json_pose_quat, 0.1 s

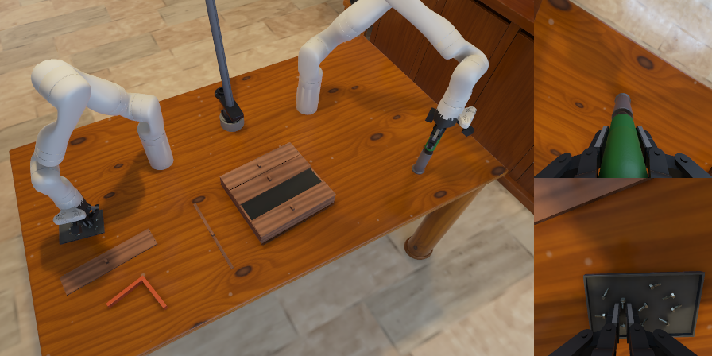R 219 -643 789, -7 1 -100, -19 -98 0, 8. L 546 543 933, 0 0 -100, 50 -87 0, 39. Camera 1078 -391 1966, -51 27 -82, 45 89 1
{"right": {"position": [0.219, -0.643, 0.789], "rotation": [0.003, -0.995, 0.095, 0.033], "gripper": 0.008}, "left": {"position": [0.546, 0.543, 0.933], "rotation": [0.000, -0.966, -0.259, -0.002], "gripper": 0.039}}

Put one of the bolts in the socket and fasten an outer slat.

{"right": {"gripper": 0.003}, "left": {"position": [0.546, 0.542, 0.933], "gripper": 0.000}}
